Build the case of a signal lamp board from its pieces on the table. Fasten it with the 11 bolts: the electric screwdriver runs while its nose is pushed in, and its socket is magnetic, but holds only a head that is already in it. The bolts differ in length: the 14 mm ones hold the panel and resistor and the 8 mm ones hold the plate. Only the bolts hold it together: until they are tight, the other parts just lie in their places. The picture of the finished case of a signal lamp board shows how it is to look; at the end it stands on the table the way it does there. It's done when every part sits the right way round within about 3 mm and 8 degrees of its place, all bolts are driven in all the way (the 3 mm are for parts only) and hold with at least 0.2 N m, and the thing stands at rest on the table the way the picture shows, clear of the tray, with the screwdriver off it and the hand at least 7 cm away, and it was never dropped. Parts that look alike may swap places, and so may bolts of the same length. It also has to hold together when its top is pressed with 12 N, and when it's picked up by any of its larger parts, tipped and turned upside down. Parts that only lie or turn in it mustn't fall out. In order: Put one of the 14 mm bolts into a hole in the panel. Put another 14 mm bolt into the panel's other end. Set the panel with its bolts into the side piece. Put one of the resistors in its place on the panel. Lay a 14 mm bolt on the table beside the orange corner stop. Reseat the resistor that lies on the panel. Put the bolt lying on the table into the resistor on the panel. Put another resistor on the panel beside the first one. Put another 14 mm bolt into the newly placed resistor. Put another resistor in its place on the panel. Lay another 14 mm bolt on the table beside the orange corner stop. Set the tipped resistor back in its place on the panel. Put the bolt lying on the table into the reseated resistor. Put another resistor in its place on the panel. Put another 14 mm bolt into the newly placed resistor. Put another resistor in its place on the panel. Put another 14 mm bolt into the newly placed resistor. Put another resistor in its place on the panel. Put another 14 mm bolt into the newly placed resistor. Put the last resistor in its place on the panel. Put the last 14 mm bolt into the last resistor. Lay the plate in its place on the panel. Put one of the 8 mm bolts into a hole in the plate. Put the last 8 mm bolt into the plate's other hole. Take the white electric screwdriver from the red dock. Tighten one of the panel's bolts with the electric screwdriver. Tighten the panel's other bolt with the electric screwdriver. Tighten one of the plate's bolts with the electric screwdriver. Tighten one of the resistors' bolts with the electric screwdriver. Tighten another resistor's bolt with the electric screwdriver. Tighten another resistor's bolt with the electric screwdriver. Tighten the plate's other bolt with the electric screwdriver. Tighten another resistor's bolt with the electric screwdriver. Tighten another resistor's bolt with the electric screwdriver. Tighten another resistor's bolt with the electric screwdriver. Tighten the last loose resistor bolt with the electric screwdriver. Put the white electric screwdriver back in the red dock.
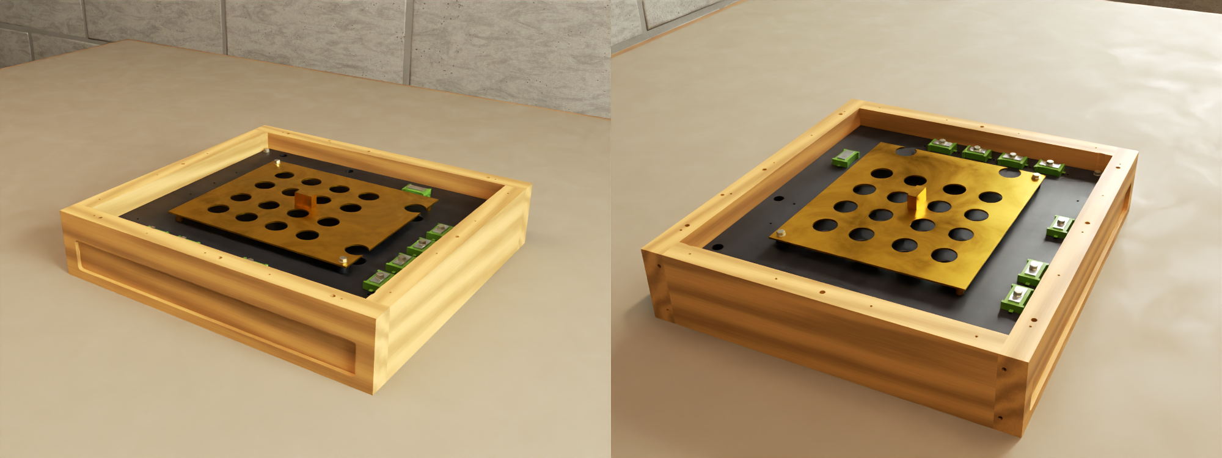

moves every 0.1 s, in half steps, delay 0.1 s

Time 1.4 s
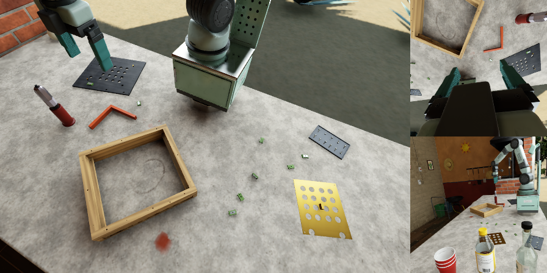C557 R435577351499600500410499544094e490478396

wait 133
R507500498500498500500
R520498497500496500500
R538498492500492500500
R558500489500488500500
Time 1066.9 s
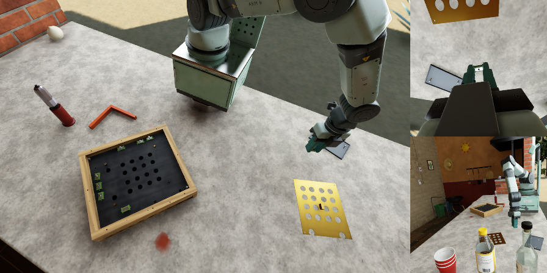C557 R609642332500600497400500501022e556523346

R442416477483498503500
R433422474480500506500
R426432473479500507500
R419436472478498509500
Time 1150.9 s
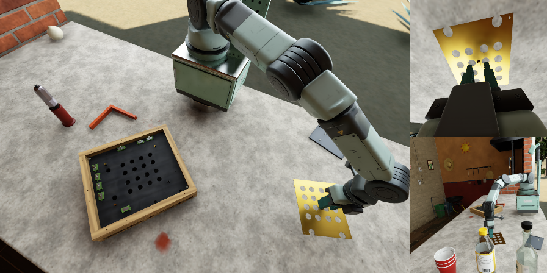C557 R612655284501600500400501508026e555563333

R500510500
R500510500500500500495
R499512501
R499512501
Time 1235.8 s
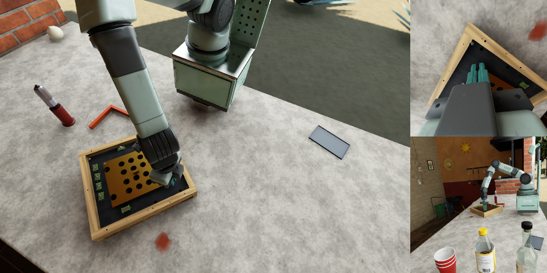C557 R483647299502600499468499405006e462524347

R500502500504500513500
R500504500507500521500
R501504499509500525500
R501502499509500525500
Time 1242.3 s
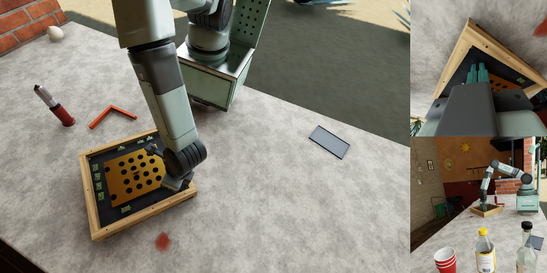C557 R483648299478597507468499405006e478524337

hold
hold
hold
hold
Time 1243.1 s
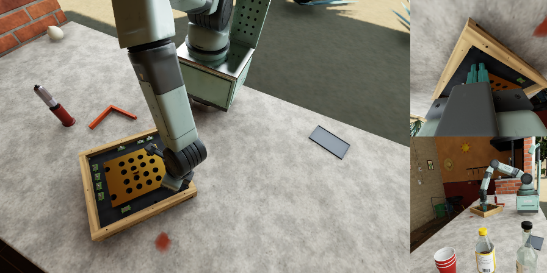C557 R483648299478597507468499405006e478524337

hold
hold
hold
hold
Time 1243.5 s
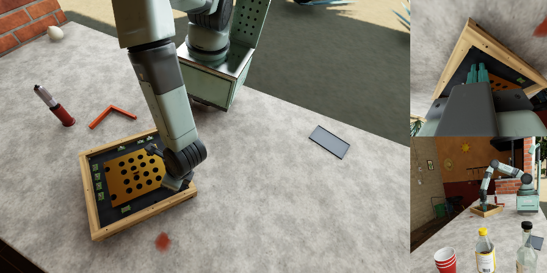C557 R483648299478597507468499405006e478524337

hold
hold
hold
hold
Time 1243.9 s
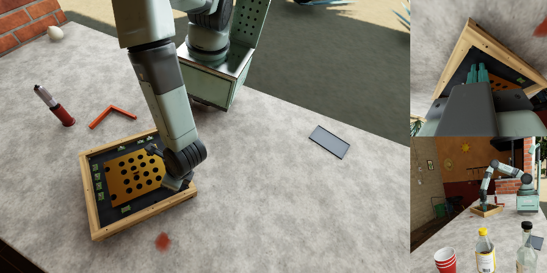C557 R483648299478597507468499405006e478524337

hold
hold
hold
hold
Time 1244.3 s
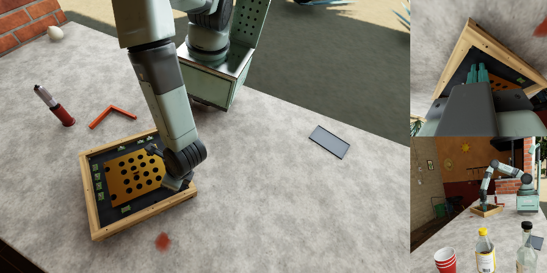C557 R483648299478597507468499405006e478524337

hold
hold
hold
hold
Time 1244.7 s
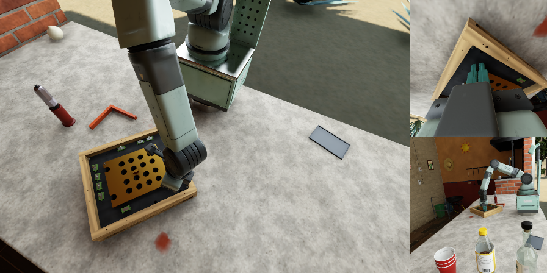C557 R483648299478597507468499405006e478524337

hold
hold
hold
hold
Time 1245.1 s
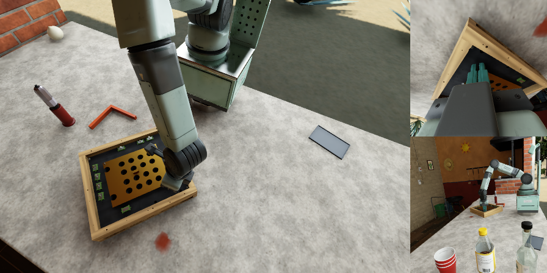C557 R483648299478597507468499405006e478524337

hold
hold
hold
hold
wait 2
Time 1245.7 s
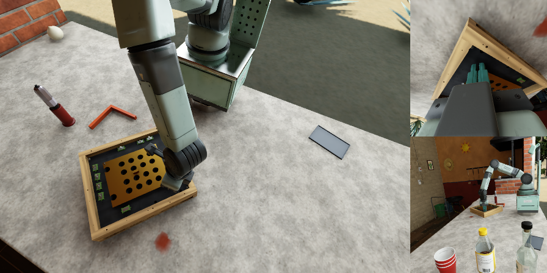C557 R483648299478597507468499405006e478524337

hold
hold
hold
hold
hold
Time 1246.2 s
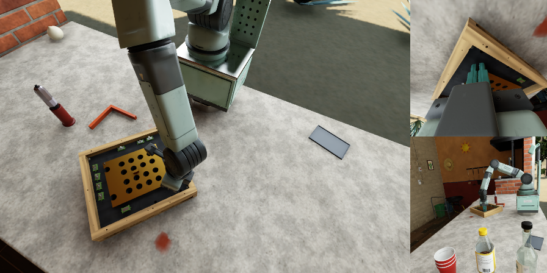C557 R483648299478597507468499405006e478524337

hold
hold
R500500500500500500514
R500500500500500500506
hold
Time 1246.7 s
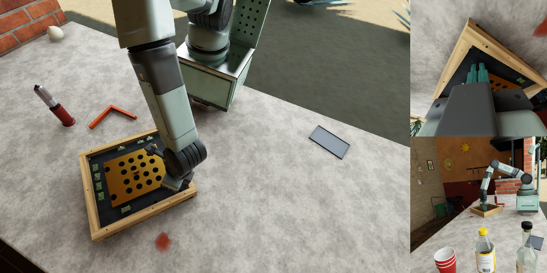C557 R483648299478597507468499405006e478524337

hold
hold
hold
hold
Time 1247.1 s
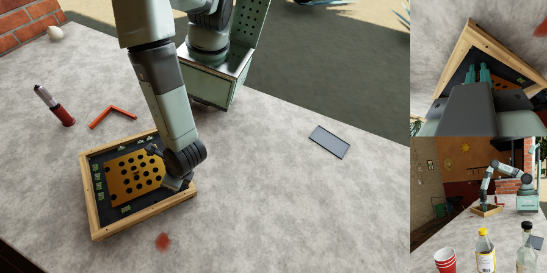C557 R483648299478597507468499405012e478524337

R503492500
R506478500
R504458499
R501442501500502500500
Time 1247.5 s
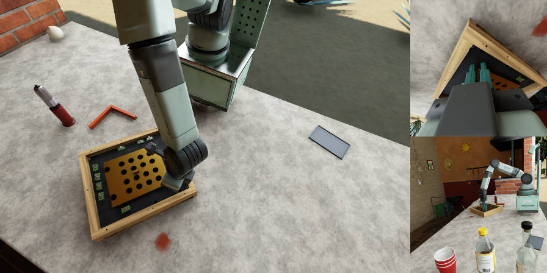C557 R484646299478597507468499405012e479522338

R483428512500510500500
R462422522499520499508
R443424534497528497500
R429434542494534497515e463450567
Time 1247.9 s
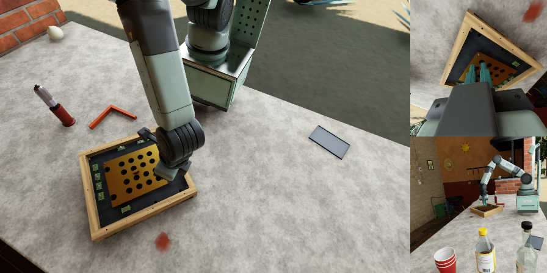C557 R480631301479597507460498408012e477512347

R422448547494540497500
R417458548494542497507
R417466548494542497500
R413470550496542499506
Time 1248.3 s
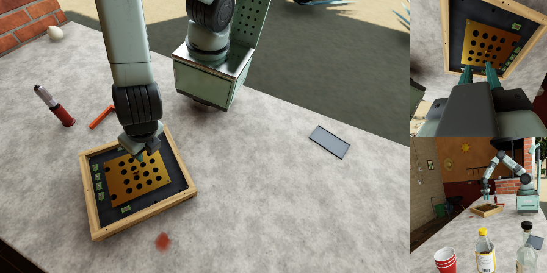C557 R463619311483598508436495423034e470502362

R412474551496542499500
R412476551494544497506
R408480553494546497500
R408482553494544497506
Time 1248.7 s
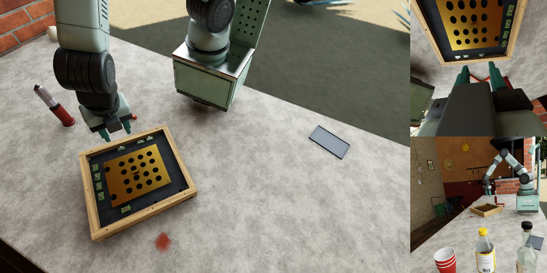C557 R444613323488599509414494449046e464497373

R412486551494542497500
R410488552496544499506
R409490551496544499500e467508537
R409490551494544500504
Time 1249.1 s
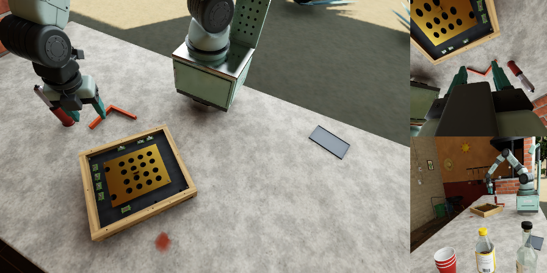C557 R424609334493599508402494481058e458497382

R408492553494546500500
R409496551496544499500
R406498554496544499500
R410498552494544500500
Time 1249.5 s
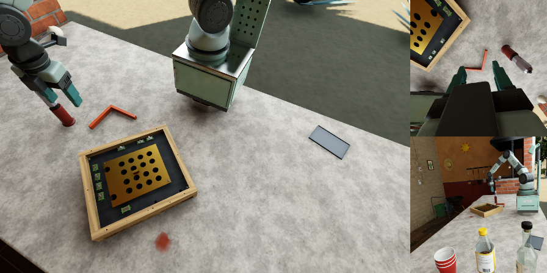C557 R403608346496600506401495516062e450500390

R406502554494546500500
R409504551494544500500
R419504547496540499500
R429506542496534499500
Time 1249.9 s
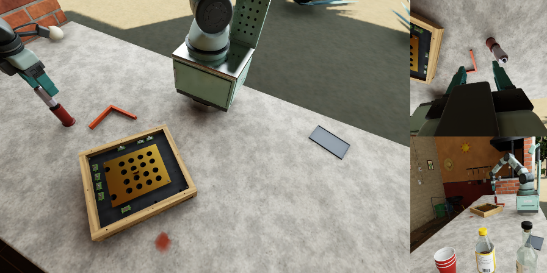C557 R383608357499600503412497548062e442507394

R451508528497524500500
R471508516499514501500
R485506507499508501500e490510510
R490504504
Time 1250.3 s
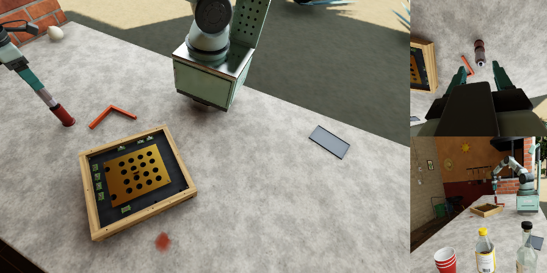C557 R372609364500600501423499564062e437513397

R497502503500502500500
hold
hold
hold
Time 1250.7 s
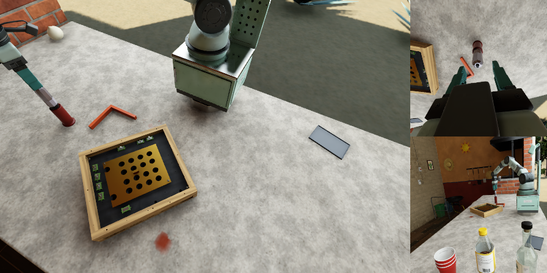C557 R371610365500600500425499566062e436514398

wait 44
R500502500500498500495
R501510499500488500500
R501520499500478500489
R500530497500472500500
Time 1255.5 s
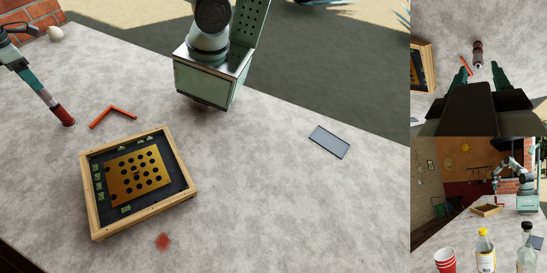C557 R371611365500600500421499561051e435515398

R500538497500472500495
R501546499500476500500
R501550501500484500496
R501552501
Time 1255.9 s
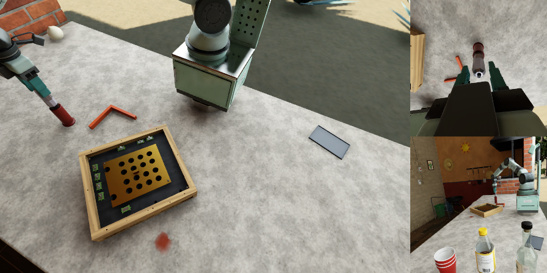C557 R371620364500600500411500545042e433519398

R500554500
R500546500
R500534500
R500520500
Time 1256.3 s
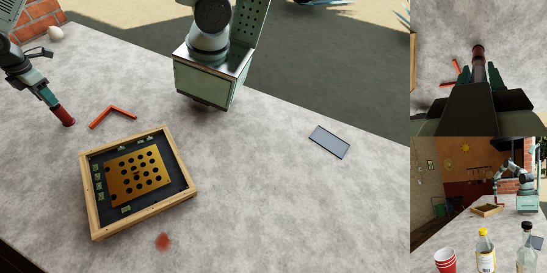C557 R371631364500600501410500544042e430525397

R500504500500500500503
hold
R500500500500500500460
R500500500500500500460
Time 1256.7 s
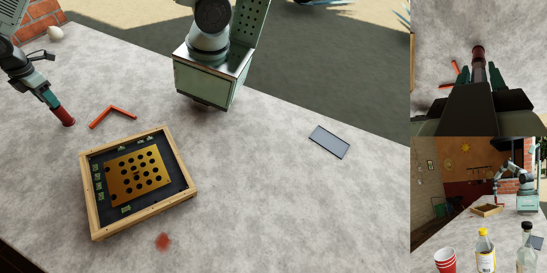C557 R371632364500600500410500543045e429526397

R500500500500500500460
R500500500500500500470
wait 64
R500492500
R500480500
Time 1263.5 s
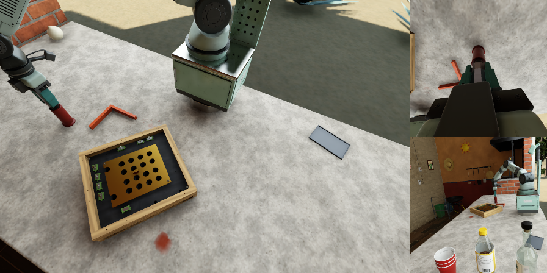C557 R371632364500600500410499543029e429526397

R500466500
R500458500
R499448499
R499434499
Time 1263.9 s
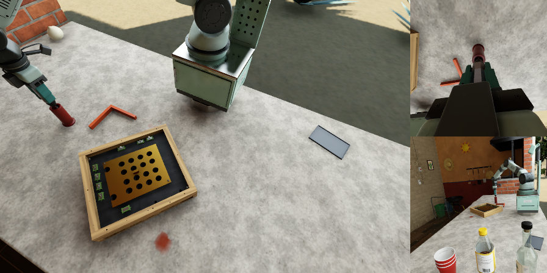C557 R371626364500600500410499544029e431522397

R499420499
R501414499
R517420483
R539436457
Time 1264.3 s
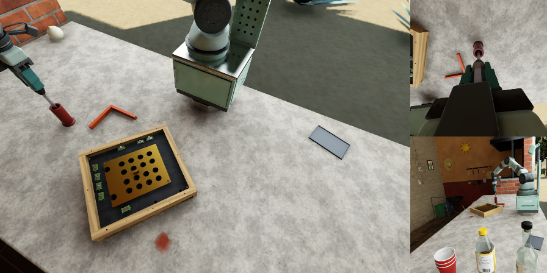C557 R371610364500600500410499544029e435514399

R555456437
R564476428500502500500e531470474
R569488422
R569496425500502500500
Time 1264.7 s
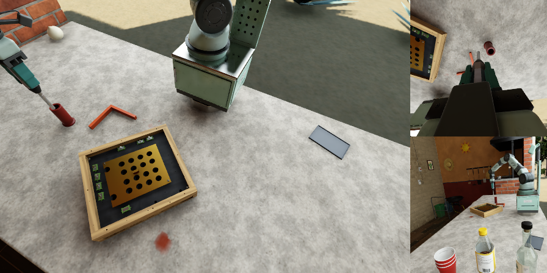C557 R383600352499600500410499544029e443506394

R572502422
R568512427500502500500
R565520427
R565526427499502499500
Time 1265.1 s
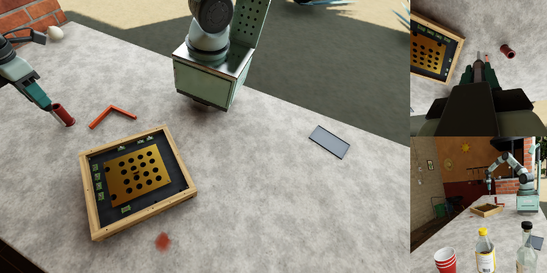C557 R398601335499600500411499545029e449503385

R557536435
R546544450
R529540470
R515530484
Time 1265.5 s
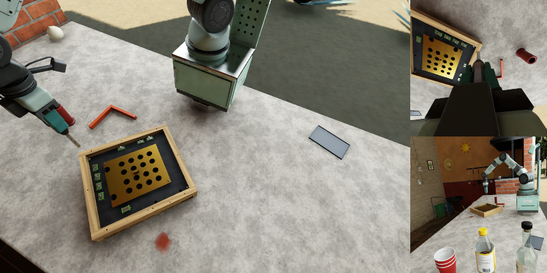C557 R410609321500600500411500546029e451506376

R503518494500502500500
R503508497
R501502499
hold
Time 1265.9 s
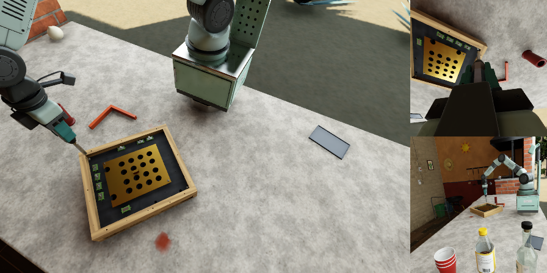C557 R412614319500600500412500547029e451508373

R500498500
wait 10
R500500500
R501504499
R501508499
